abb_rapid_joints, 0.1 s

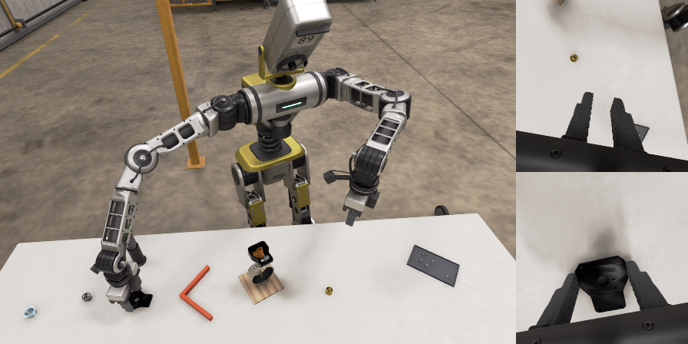R joints 75 77 -128 50 -53 50 82, 290 -666 20, 0 0 -100, -86 51 0, 58. L joints 100 1 -96 61 -77 91 -88, 501 -29 282, -4 -1 -100, -54 84 1, 23. Torso joints 446. Base. Camera 896 -496 944, -69 32 -65, 44 90 -3
T_ROB_R: MoveAbsJ [74.8,77.1,-127.5,50.2,-53.0,49.8,81.6], vmax, fine, tool0;
T_ROB_R: g_MoveTo 58.3;
T_ROB_L: MoveAbsJ [99.8,1.3,-96.1,61.0,-76.8,90.6,-88.1], vmax, fine, tool0;
T_ROB_L: g_MoveTo 23.2;
Set_torso [445.8];
Set_base [0.0,0.0,0.0];

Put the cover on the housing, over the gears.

T_ROB_R: MoveAbsJ [78.2,80.7,-124.2,54.3,-60.7,53.0,84.6], vmax, fine, tool0;
T_ROB_R: g_MoveTo 48.3;
T_ROB_L: MoveAbsJ [100.2,1.3,-95.9,60.9,-76.6,91.0,-88.2], vmax, fine, tool0;
Set_torso [442.3];
